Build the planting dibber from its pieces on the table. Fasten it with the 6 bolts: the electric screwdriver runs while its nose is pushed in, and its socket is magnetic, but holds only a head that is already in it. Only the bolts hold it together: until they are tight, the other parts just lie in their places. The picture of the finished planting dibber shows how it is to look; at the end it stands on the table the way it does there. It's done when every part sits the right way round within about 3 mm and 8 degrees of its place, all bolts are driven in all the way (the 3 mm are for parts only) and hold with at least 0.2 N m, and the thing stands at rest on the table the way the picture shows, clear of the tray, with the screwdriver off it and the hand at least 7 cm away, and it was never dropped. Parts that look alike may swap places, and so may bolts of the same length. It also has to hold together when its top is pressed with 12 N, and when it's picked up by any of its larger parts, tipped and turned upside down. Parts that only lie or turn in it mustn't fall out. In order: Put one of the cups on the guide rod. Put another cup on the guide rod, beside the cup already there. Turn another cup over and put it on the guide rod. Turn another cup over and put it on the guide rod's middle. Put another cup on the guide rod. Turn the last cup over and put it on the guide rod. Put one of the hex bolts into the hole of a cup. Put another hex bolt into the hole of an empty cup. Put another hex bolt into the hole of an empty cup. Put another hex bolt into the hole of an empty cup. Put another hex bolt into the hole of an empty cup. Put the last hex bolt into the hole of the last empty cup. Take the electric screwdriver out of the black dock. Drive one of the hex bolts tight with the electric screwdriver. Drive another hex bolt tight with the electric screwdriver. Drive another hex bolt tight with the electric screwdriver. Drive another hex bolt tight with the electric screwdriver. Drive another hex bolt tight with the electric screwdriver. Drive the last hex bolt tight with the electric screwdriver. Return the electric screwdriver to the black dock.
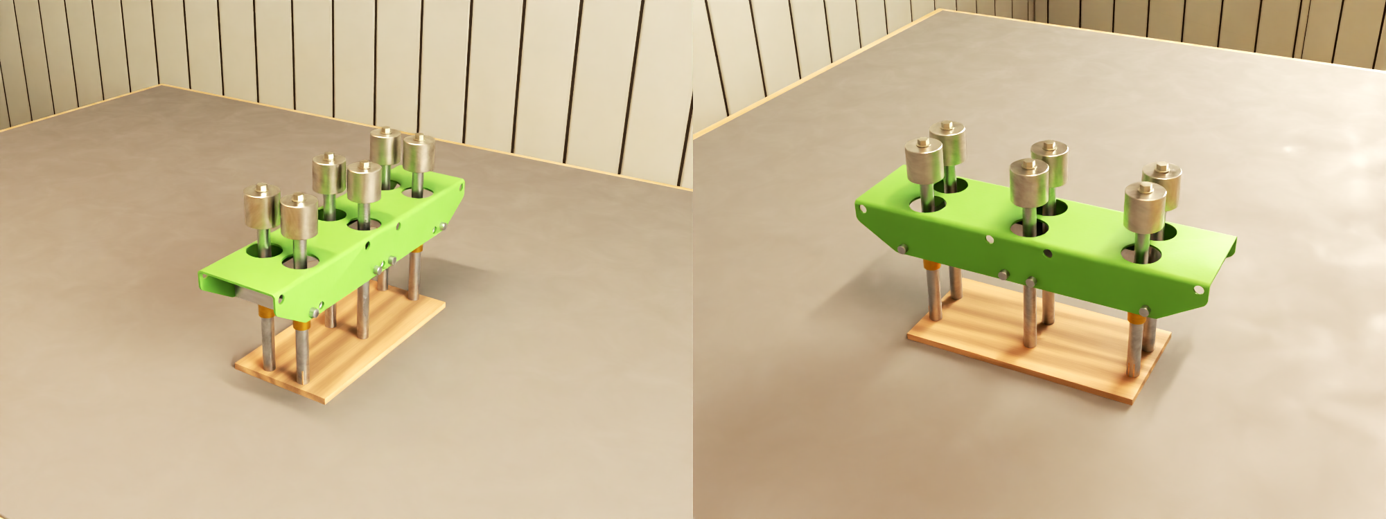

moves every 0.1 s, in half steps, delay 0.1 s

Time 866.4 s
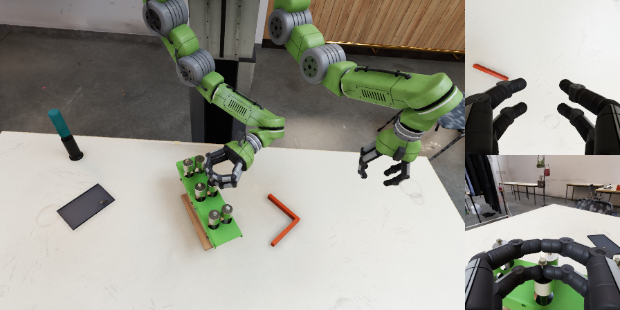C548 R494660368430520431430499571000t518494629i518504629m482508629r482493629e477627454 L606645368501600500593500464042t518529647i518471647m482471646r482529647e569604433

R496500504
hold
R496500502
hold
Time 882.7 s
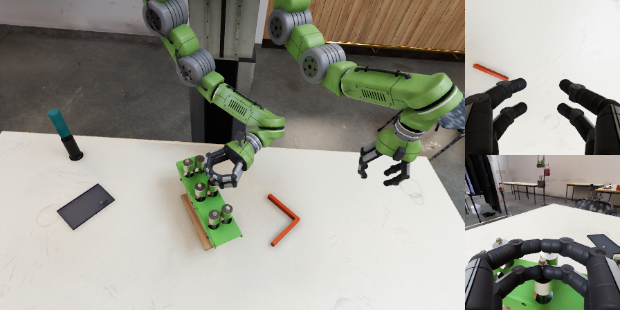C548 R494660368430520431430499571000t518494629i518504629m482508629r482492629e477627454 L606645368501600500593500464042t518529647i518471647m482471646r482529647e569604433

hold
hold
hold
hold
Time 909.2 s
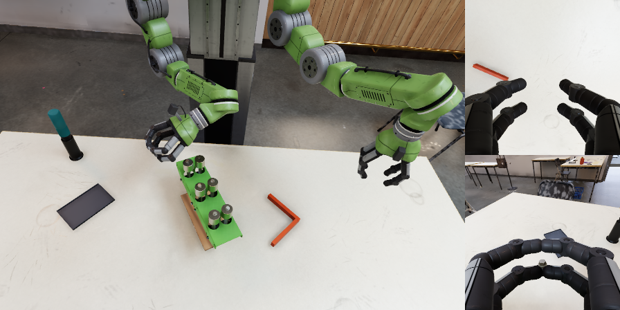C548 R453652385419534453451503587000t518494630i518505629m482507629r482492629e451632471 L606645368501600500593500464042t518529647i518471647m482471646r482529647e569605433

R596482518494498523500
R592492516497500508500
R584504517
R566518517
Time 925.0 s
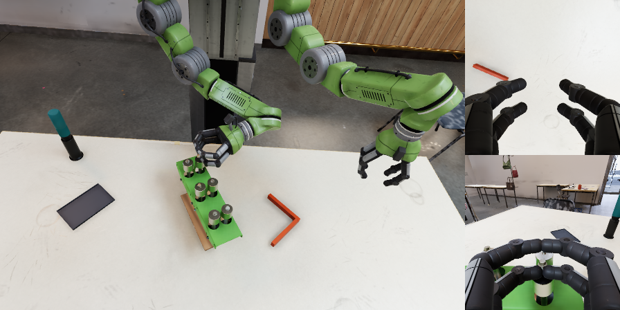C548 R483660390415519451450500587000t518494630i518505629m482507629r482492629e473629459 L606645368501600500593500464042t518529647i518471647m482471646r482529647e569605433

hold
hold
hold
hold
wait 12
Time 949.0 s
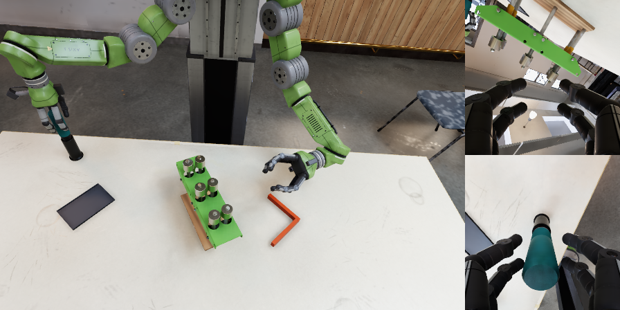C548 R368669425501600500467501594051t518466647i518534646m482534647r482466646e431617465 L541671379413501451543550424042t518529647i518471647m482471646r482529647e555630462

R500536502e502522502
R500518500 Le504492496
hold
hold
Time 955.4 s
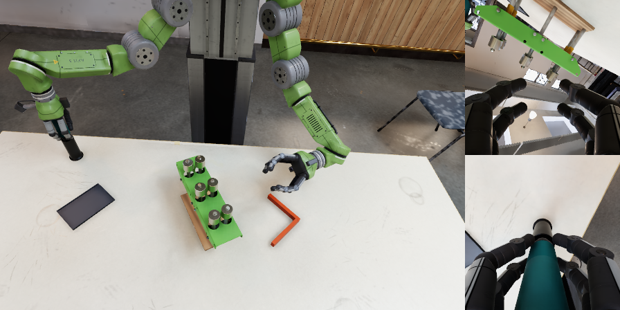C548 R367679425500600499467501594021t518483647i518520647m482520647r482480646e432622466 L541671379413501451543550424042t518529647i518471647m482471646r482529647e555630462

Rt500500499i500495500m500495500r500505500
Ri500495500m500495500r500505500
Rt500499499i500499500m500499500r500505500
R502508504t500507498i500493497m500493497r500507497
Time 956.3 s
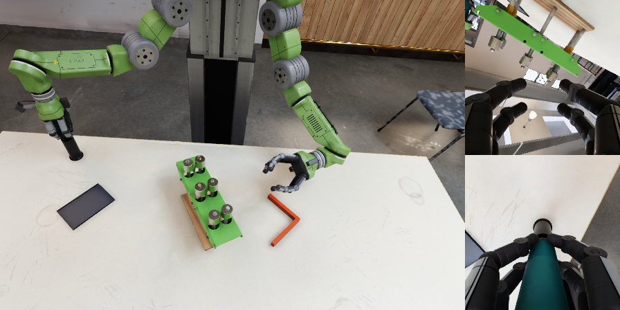C548 R367679425500600499466501594008t519489646i518513646m482513645r482488645e432622466 L541671379413501451542550424042t518529647i518471647m482471646r482529647e555630462

R502508504
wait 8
Rt498519490
hold
Ri501472484m501473485
Ri501472484m501473485r501527484
Ri501472484m501473485r501527484
Ri501472484m501473485r501527484
Ri501472484m501473485r501527484
Ri501472484m501473485r501527484
Ri501472484m501473485r501527484
Ri501472484m501473485r501527484
Ri501472484m501473485r501527484
Ri501472484m501473485r501527484
Ri501472484m501473485r501527484
Ri501472484m501473485r501527484
Ri501472484m501473485r501527484
Ri501472484m501473485r501527484
Ri501472484m501473485r501527484
Ri501472484m501473485r501527484
Ri501472484m501473485r501527484
Ri501472484m501473485r501527484
Ri501472484m501473485r501527484
Ri501472484m501473485r501527484
Ri501472484m501473485r501527484
Ri501472484m501473485r501527484
Ri501472484m501473485r501527484
Ri501472484m501473485r501527484
Ri501472484m501473485r501527484
Ri501472484m501473485r501527484
Ri501472484m501473485r501527484
Ri501472484m501473485r501527484
Ri501472484m501473485r501528484
Ri501472484m501473485r501528484
Ri501472484m501473485r501528484
Ri501472484m501473485r501527484
Ri501472484m502473485r501528484
Ri502472484m502473485r502528484
Ri502472484m502473485r502528484
Ri502472484m502473485r502528484
Ri502472484m502473485r502528484
Ri502472484m502473485r502528484
Ri502472484m502473485r502528484
Ri502472484m502473485r502528484
Rt498519491i502472484m502473485r502528484
Ri502472484m502473485r502528484
Ri502472484m502473485r502528484
Ri502472484m502473485r502528484
Ri502472484m502473485r502528484
Ri502472484m502473485r502528484
Ri502472484m502473485r502528484
Ri502472484m502473485r502528484
Ri502472484m502473485r502528484
Ri502472484m502473485r502528484
Ri502472484m502473485r502528484
Ri502472484m502473485r502528484
Ri502472484m502473485r502528484
Ri502472484m502473485r502528484
Ri502472484m502473485r502528484
Ri502472484m502473485r502528484
Ri502472484m502473485r502528484
Ri502472484m502473485r502528484
Ri502472484m502473485r502528484
Ri502472484m502473485r502528484
Ri502472484m502473485r502528484
Ri502471484m502473485r502528484
Ri502471484m502473485r502528484
Ri502472484m502473485r502528484
Ri502472484m502473485r502528484
Ri502472484m502473485r502528484
Ri502472484m502473485r502528484
Ri502472484m502473485r502528484
Ri502472484m502473485r502528484
Ri502472484m502473485r502528484
Ri502472484m502473485r502528484
Ri502472483m502473485r502528483
Ri502472483m502473485r502528483
Ri502472484m502473485r502528484
Ri502472484m502473485r502528484
Ri502472484m502473485r502528484
Ri502472484m502473485r502528484
Ri502472484m502473485r502528484
Ri502472484m502473485r502528484
Ri502472484m502473485r502528484
Ri502472484m502473485r502528484
Ri502472484m503473485r502528483
Ri502472484m503473485r502528483
Ri502472484m503473485r502528483
Ri503472484m503473485r502528484
Ri503472484m503473485r503528484
Ri503472484m503473485r503528483
Ri503472484m503473485r503528483
Ri503472484m503473485r503528483
Ri503472484m503473485r503528483
Ri503472484m503473485r503528483
Ri503472484m503473485r503528483
Ri503472484m503473485r503528483
Ri503472484m503473485r503528483
Ri503472484m503473485r503528483
Ri503472484m503473485r503528483
Ri503472484m503473485r503528483
Ri503472484m503473485r503528483
Ri503472484m503473485r503528483
Ri503472484m503473485r503528483
Rt498519490i503472484m503473485r503528483
Ri503472484m503473485r503528483
Ri503472484m503473485r503528483
Ri503472484m503473485r503528483
Ri503472484m503473485r503528483
Ri503472484m503473485r503528483
Ri503472484m503473485r503528483
Ri503472484m503473485r503528483
Ri503472484m503473485r503528483
Ri503472484m503473485r503528483
Ri503472484m503473485r503528483
Ri503472484m503473485r503528483
Ri503472484m503473485r503528483
Ri503472484m503473485r503528483
Ri503472484m503473485r503528483
Ri503472484m503473485r503528483
Ri503472484m503473485r503528483
Ri503472484m503473485r503528483
Ri503472484m503473485r503528483
Ri503472484m503473485r503528483
Ri503472484m503473485r503528483
Ri503472484m503473485r503528483
Ri503472484m503473485r503528483
Ri503472484m503473485r503528483
Ri503472484m503473485r503528483
Ri503472484m503473485r503528483
Ri503472484m503473485r503528483
Ri503472484m503473485r503528483
Ri503472484m503473485r503528483
Ri503472484m503473485r503528483
Ri503472484m503473485r503528483
Ri503472484m503473485r503528483
Ri503472484m503473485r503528483
Ri503472484m503473485r503528483
Ri503472484m503473485r503528483
Ri503472484m503473485r503528483
Ri503472484m503473485r503528483
Ri503472484m503473485r503528483
Ri503472484m503473485r503528483
Ri503472484m503473485r503528483
Ri503472484m503473485r503528483
Ri503472484m503473485r503528483
Ri503472484m503473485r503528483
Ri503472484m503473485r503528483
R502498504i503472484m503473485r503528483
R504486504i503472484m503473485r503528483
R504464504i503472484m503473485r503528483
R504444504i503472484m503473485r503528483
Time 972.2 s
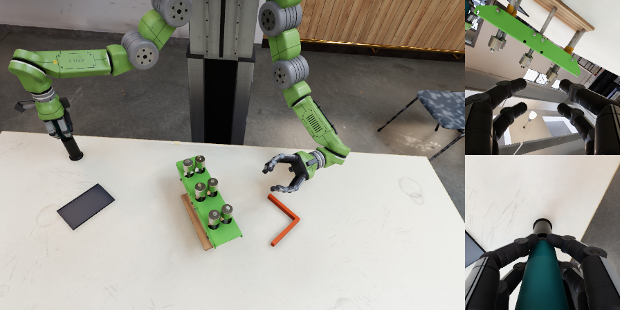C548 R367678425501600499467501594008t519489646i518513645m482513645r482488645e432621466 L541671379413501451543550425042t518529647i518471647m482471646r482529647e555630462

R502424502i503472484m504473485r503528483
R500412502i503472484m504473485r503528483
R498412500i503472484m504473485r503528483
R500424500i503472484m504473485r503528483
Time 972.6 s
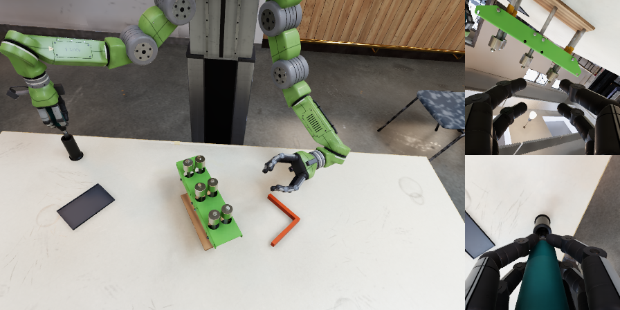C548 R368664425500600499467501594008t519489646i518512645m482513645r482488645e431616465 L541671379413501451543550424042t518529647i518471647m482471646r482529647e555630462

R506442496i504472484m504473485r503528483
R513462489i504472484m504473485r503528483
R526476476i504472484m504473485r503528483
R541486462i504472484m504473485r503528483e514488495
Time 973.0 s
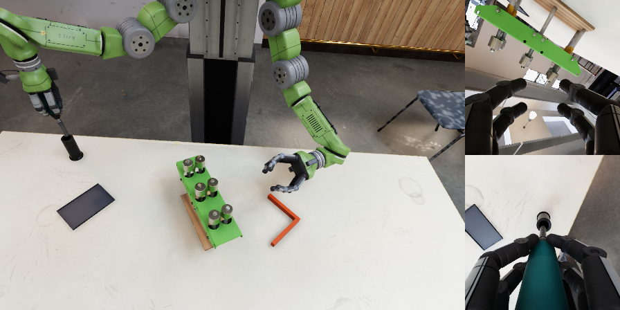C548 R369652424500600499467501594008t519489646i518512645m482513645r482488645e430611464 L541671379413501452543550424042t518529647i518471647m482471646r482529647e555630462

R556490447i504472484m504473485r504528483
R569494436i504472484m504473485r504528483
R577494431i504472484m504473485r504528483
R581490431i504472484m504473485r504528483e517494489
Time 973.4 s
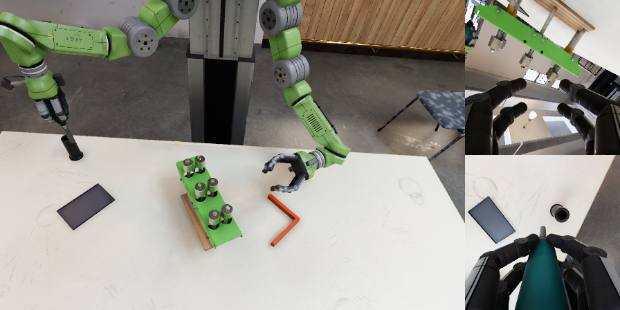C548 R380650412500600500467500594008t519489646i518512645m482513645r482488645e434609463 L541671379413501451543550424042t518529647i518471647m482471646r482529647e556629461

R583488435i504472484m504473485r504528483 Le498506502
R589490438i504472484m504473485r504528483e517496489
R592488442i504472484m504473485r504528483e517490489
R588484447i504472484m504473485r504528483 Le500500500
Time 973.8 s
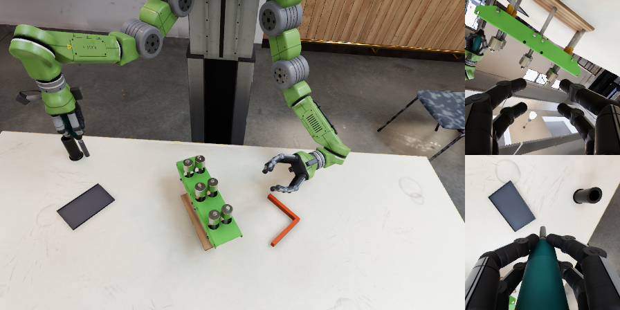C548 R398649398500600500467500594008t519489646i518512645m482513645r482488645e437609460 L541671379413501451542550425042t518529647i518471647m482471646r482529647e555630462

R588482449i504472484m504473485r504528483e515486483
R590482448i504472484m504473485r504528483 Le498504502
R590482446i504472484m504473485r504528483e514484471
R592484444498500498500i504472484m504473485r504528483
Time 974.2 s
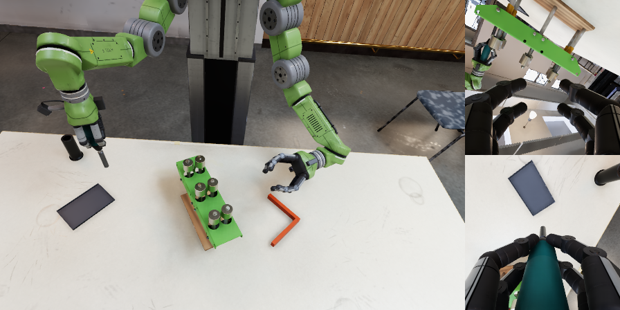C548 R417646386500600500467500594007t519489646i518512645m482513645r482488645e440606456 L541671379413501451543550424042t518529647i518471647m482471646r482529647e555630461

R592478446i504472484m504473485r504528483e517480462
R592482452i504472484m504473485r504528483 Le498506502
R596480452i504472484m504473485r504528483e525484460
R598478454498500500500i504472484m504473485r504528483
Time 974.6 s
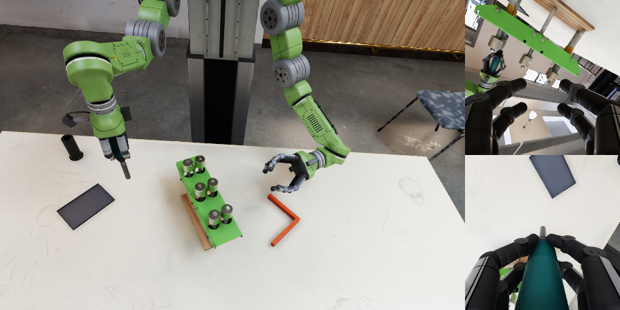C548 R437643374500600499467501594007t519489646i518512645m482512645r482488645e444603447 L541671379413501451543550424042t518529647i518471647m482471646r482529647e556629461

R595472454i504472484m504473485r504528483
R589476456i504472484m504473485r504528483
R589476458i504472484m504473485r504528483e532476455
R589476462i504472484m504473485r504528483 Le500504500
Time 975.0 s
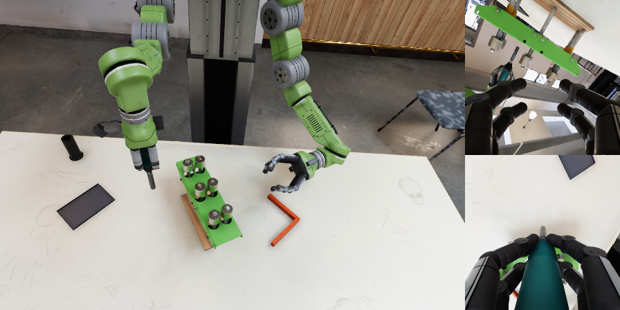C548 R457639364499600499467500594007t519489646i518512645m482512645r482488645e451599437 L541671379413501451543550425042t518529647i518471647m482471646r482529647e555630462

R591472464i504472484m504473485r504528483
R594468466i504472485m504473486r504528484
R596462470i504472485m504473486r504527484
R598462474i504473484m504473485r504528483
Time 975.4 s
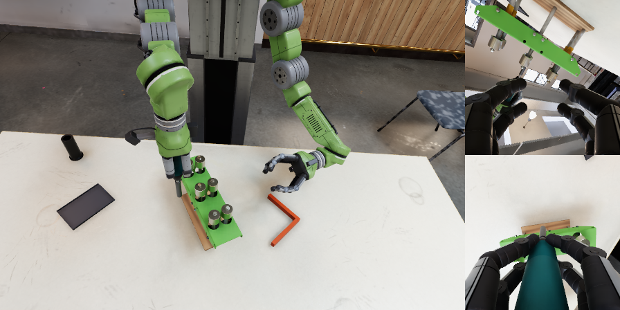C548 R477634356499600499467500594007t519489646i518512645m482512645r482488645e459593427 L541671379413501451543550425042t518529647i518471647m482471646r482529647e555630462

R597462478i504473484m504473485r504528483
R591466478i504473484m504474485r504528483
R573478482i504473485m504474486r504528484
R553488488i504473485m504474486r504528484
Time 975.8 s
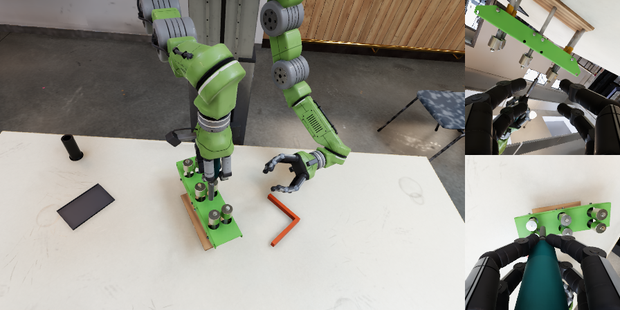C548 R498628350499600499467500594007t519489646i518512645m482512645r482488645e470586419 L542671379413501451543550425042t518529647i518471647m482471646r482529647e555630462

R530502494i504473484m504473485r504528483
R510512499i504473484m504473485r504528483
R498512502i504473484m504473485r504528483
Ri504473485m504474486r504528484
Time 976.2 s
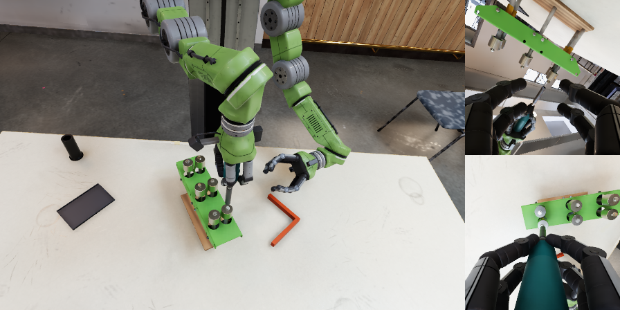C548 R507628348499600499467501594007t519489646i518512645m482512645r482488645e475585416 L542671379413501451542550425042t518529647i518471647m482471646r482529647e555630462

Ri504473485m504473486r504528484
Rt497519490i504473484m504473485r504528483
Ri504473484m504473485r504528483
Ri504473485m504473486r504528484
Ri504473485m504473486r504527484
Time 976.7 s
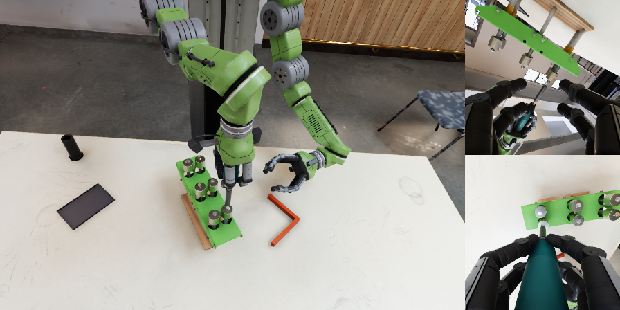C548 R507629348500600499467501594007t518489646i518512645m482512645r482488645e475586416 L542671379413501451542550424042t518529647i518471647m482471646r482529647e555630462

Ri504473485m504473486r504527484
Ri504473485m504473485r504527484
Ri504473485m504473485r504527484
Ri504473485m504473485r504527484
Ri504473485m504473485r504527484
Ri504473485m504473485r504527484
Ri504473485m504473485r504527484
Ri504473485m504473485r504527484
Ri504473485m504473485r504527484
Ri504473485m504473485r504527484
Ri504473485m504473485r504527484
Ri504473485m504473485r504527484
Ri504473485m504473485r504527484
Ri504473485m504473485r504527484
Ri504473485m504473485r504527484
Ri504473485m504473485r504527484
Ri504473485m504473485r504527484
Ri504473485m504473485r504527484
Ri504473485m504473485r504527484
Ri504473485m504473485r504527484
Ri504473485m504473485r504527484
Ri504473485m504473485r504527484
Ri504473485m504473485r504527484
Ri504473485m504473485r504527484
Ri504473485m504473485r504527484
Ri504473485m504473485r504527484
Ri504473485m504473485r504527484
Ri504473485m504473485r504527484
Ri504473485m504473485r504527484
Ri504473485m504473485r504527484
Ri504473485m504473484r504527484
Rt498519490i504473485m504473484r504527484
Ri504473485m504473485r504527484
Ri504473485m504473485r504527484
Ri504473485m504473485r504527484
Ri504473485m504473485r504527484
Ri504473485m504473485r504527484
Ri504473485m504473485r504527484
Ri504473485m504473485r504527484
Ri504473485m504473485r504527484
Ri504473485m504473485r504527484
Ri504473485m504473485r504527484
Ri504473485m504473485r504527484
Ri504473485m504473485r504527484
Ri504473485m504473485r504527484
Ri504473485m504473485r504527484
Ri504473485m504473484r504527484
Ri504473485m504473484r504527484
Ri504473485m504473484r504527484
Ri504473485m504473485r504527484
Ri504473485m504473485r504527484
Ri504473485m504473484r504527484
Ri504473485m504473484r504527484
Ri504473485m504473484r504527484
Ri504473485m504473484r504527484
Ri504473485m504473484r504527484
Ri504473485m504473484r504527484
Ri504473485m504473484r504527484
Ri504473485m504473484r504527484
Ri504473485m504473484r504527484
Ri504473485m504473484r504527484
Ri504473485m504473484r504527484
Ri504473485m504473484r504527484
Ri504473485m504473484r504527484
Ri504473485m504473484r504527484
Ri504473485m504473484r504527484
Ri504473485m504473484r504527484
Ri504473485m504473484r504527484
Ri504473485m504473484r504527484
Ri504473485m504473484r504527484
Ri504473485m504473484r504527484
Ri504473485m504473484r504527484
Ri504473485m504473484r504527484
Ri504473485m504473484r504527484
Ri504473485m504473484r504527484
Ri504473485m504473484r504527484
Ri504473485m504473484r504527484
Ri504473485m504473484r504527484
Ri504473485m504473484r504527484
Ri504473485m504473484r504527484
Ri504473485m504473484r504527484
Ri504473485m504473484r504527484
R496502502i504473485m504473484r504527484
R496506502i504473485m504473484r504527484
R498506504i504473485m504473484r504527484
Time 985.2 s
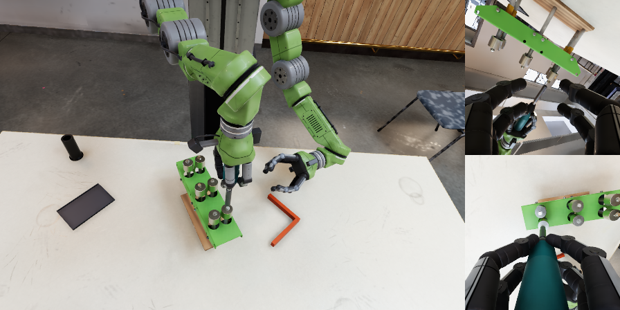C548 R507630348500600498467501594007t519489646i518512645m482512645r482488645e475586416 L542671379413501451542550424042t518529647i518471647m482471646r482529647e555630462

R498504504i504473485m504473484r504527484
R499504506i504473485m504473484r504527484
R498504504i504473485m504473484r504527484
R500500502i504473485m504473484r504527484
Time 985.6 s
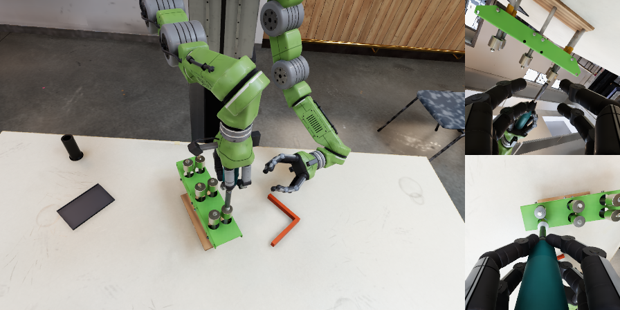C548 R507632349500600499467501594007t519489646i518512645m482512645r482488645e475588417 L542671379413501451542550424042t518529647i518471647m482471646r482529647e555630462

R500498500i504473485m504473484r504527484
R500498500i504473485m504473484r504527484
Ri504473485m504473484r504527484
R498496500i504473485m504473484r504527484
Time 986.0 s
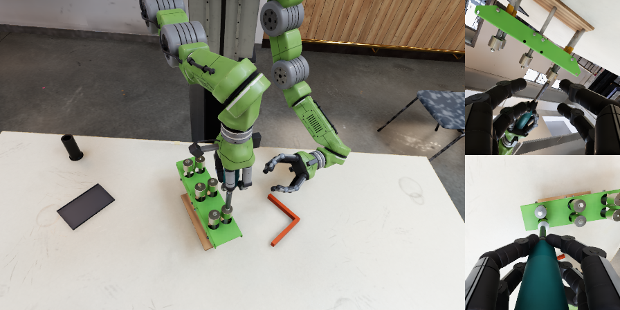C548 R507633348500600499467501594007t519489646i518512645m482512645r482488645e475588416 L542671379413501451542550424042t518529647i518471647m482471646r482529647e555630462

R498496500i504473485m504473484r504527484
R498498500i504473485m504473484r504527484
Ri504473485m504473484r504527484
R496500504i504473485m504473484r504527484
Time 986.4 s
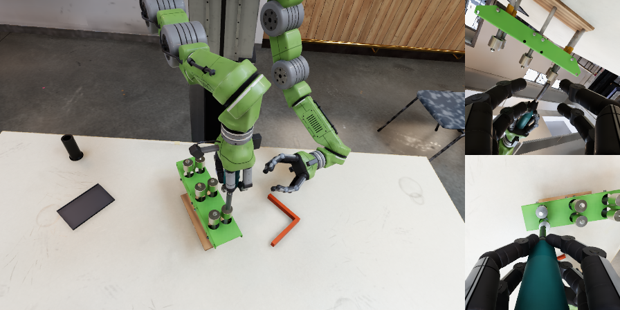C548 R507633348500600498467501594007t519489646i518512645m482512645r482488645e475588416 L542671379413501451542550424042t518529647i518471647m482471646r482529647e555630462

Ri504474485m504473484r504527484
R497500506i504474485m504473484r504527484
Ri504473485m504473484r504527484
R497500506i504473486m504473485r504527485
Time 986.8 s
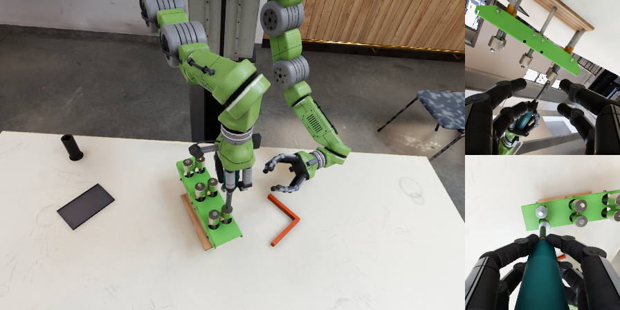C548 R507633348500600498467501594007t519489646i518512645m482512645r482488645e475588416 L542671379413501451542550424042t518529647i518471647m482471646r482529647e555630462

R496498504i504473486m504473485r504527485
Ri504474486m504473485r504527485
R498498502i504474485m504473484r504527484
Ri504473485m504473484r504527484
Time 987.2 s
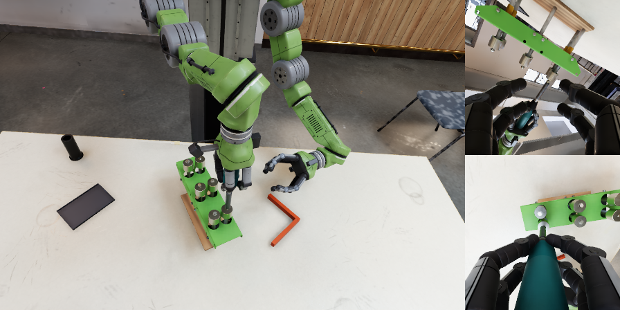C548 R507633348500600498467501594007t519489646i518512645m482512645r482488645e475588417 L542671379413501451542550424042t518529647i518471647m482471646r482529647e555630462

Ri504473485m504473484r504527484
Ri504474486m504473485r504527485
Ri504474486m504473485r504527485
Ri504474485m504473484r504527484
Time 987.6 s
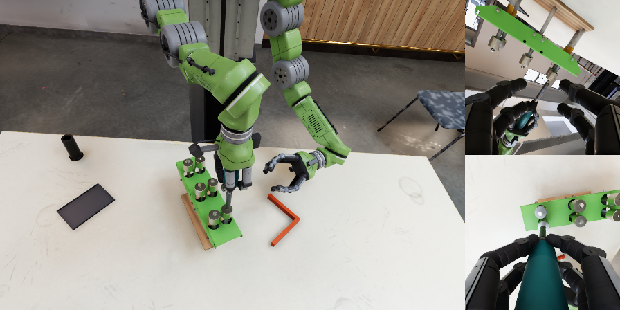C548 R507633348500600498467501594007t519489646i518512645m482512645r482488645e475588417 L542671379413501451542550424042t518529647i518471647m482471646r482529647e555630462

Ri504473485m504473484r504527484
Ri504473485m504473484r504527485
Ri504474485m504473484r504527485
Ri504474486m504473485r504527485
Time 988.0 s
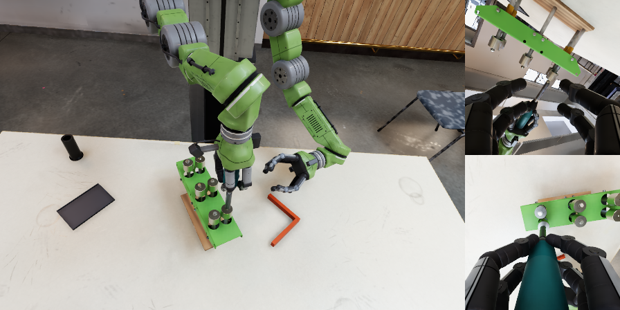C548 R507633348500600498467501594007t519489646i518512645m482512645r482488645e475588417 L542671379413501451542550424042t518529647i518471647m482471646r482529647e555630462

Ri504474486m504473485r504527485
Ri504473485m504473484r504527485
Ri504473485m504473484r504527485
Ri504474485m504473484r504527485
Ri504474486m504473485r504527485
Ri504474486m504473485r504527485
Ri504473485m504473484r504527485
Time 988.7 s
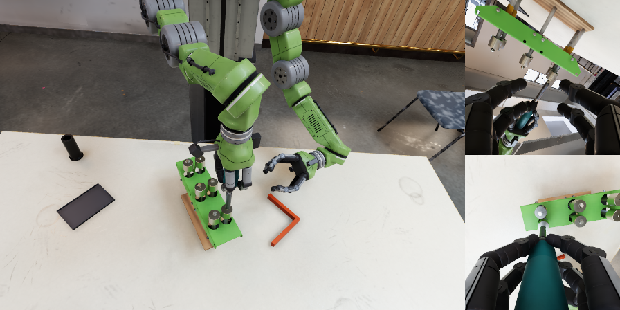C548 R507633348500600498467501594007t519489646i518512645m482512645r482488645e475588417 L542671379413501451542550424042t518529647i518471647m482471646r482529647e555630462

Ri504473485m504473484r504527485
Ri504474485m504473484r504527485
Ri504474486m504473485r504527485
Ri504474486m504473485r504527485
Ri504474485m504473484r504527485
Ri504473485m504473484r504527485
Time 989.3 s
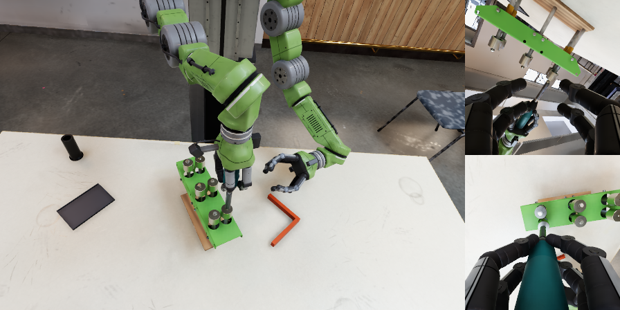C548 R507633348500600498467501594007t519489646i518512645m482512645r482488645e475588417 L542671379413501451542550424042t518529647i518471647m482471646r482529647e555630462

Ri504474485m504473484r504527485
Ri504474485m504473484r504527485
Ri504474485m504473484r504527485
Ri504474486m504473485r504527485
Ri504474486m504473485r504527485
Ri504474485m504473484r504527485
Ri504474485m504473484r504527485
Ri504474485m504473484r504527485
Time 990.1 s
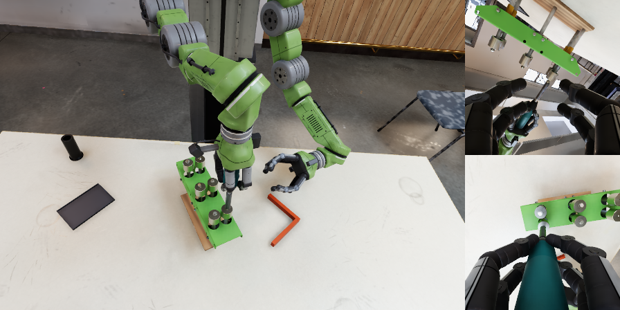C548 R507633348500600498467501594007t519489646i518512645m482512645r482488645e475588417 L542671379413501451542550424042t518529647i518471647m482471646r482529647e555630462

Ri504474486m504473485r504527485
Ri504474486m504473485r504527485
Ri504474485m504473484r504527485
Ri504474485m504473484r504527485
Ri504474485m504473484r504527485
Ri504474486m504473485r504527485
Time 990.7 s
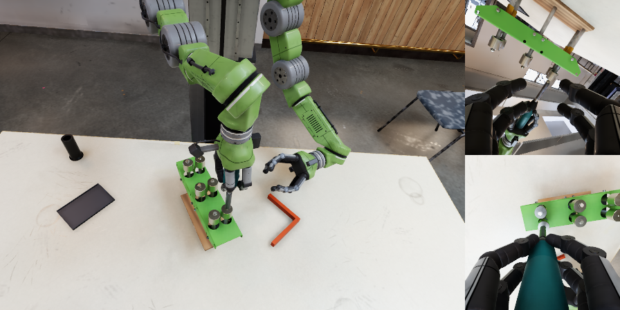C548 R507633348500600498467501594007t519489646i518512645m482512645r482488645e475588417 L542671379413501451542550424042t518529647i518471647m482471646r482529647e555630462

Ri504474486m504473485r504527485
Ri504474485m504473484r504527485
Ri504474485m504473484r504527485
Ri504474485m504473484r504527485
Ri504474486m504473485r504527485
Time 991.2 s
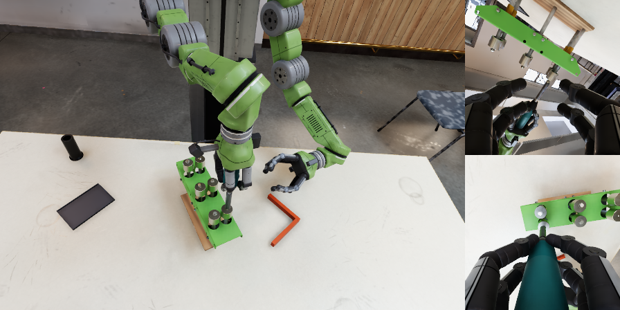C548 R507633348500600498467501594007t519489646i518512645m482512645r482488645e475588417 L542671379413501451542550424042t518529647i518471647m482471646r482529647e555630462

Ri504474486m504473485r504527485
Ri504474485m504473484r504527485
Ri504474485m504473484r504527485
Ri504474485m504473484r504527485
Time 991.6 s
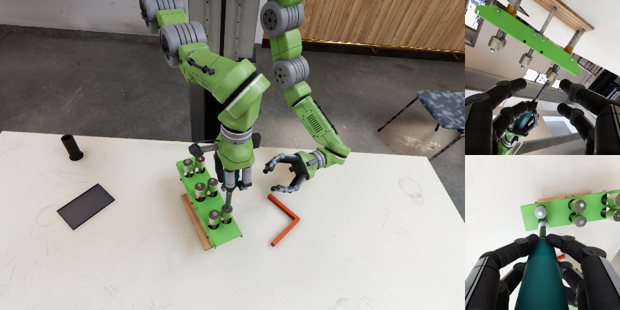C548 R507633348500600498467501594007t519489646i518512645m482512645r482488645e475588417 L542671379413501451542550424042t518529647i518471647m482471646r482529647e555630462

Ri504474486m504473485r504527485
Ri504474486m504473485r504527485
Ri504474485m504473484r504527485
Ri504474485m504473484r504527485
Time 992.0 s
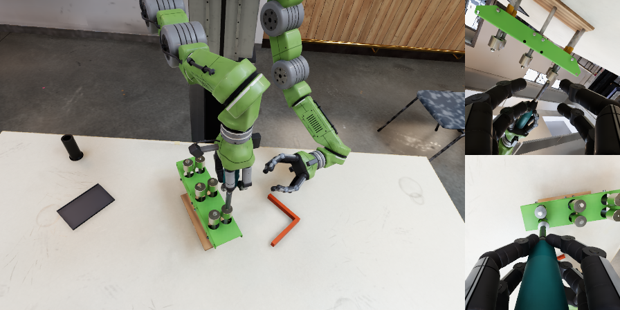C548 R507633348500600498467501594007t519489646i518512645m482512645r482488645e475588417 L542671379413501451542550424042t518529647i518471647m482471646r482529647e555630462

Ri504474485m504473484r504527485
R498496502i504474486m504473485r504527485
R498492502i504474486m504473485r504527485
R498486502i504474485m504473484r504527485
R498480502i504474485m504473484r504527485
R498482504i504474485m504473484r504527485
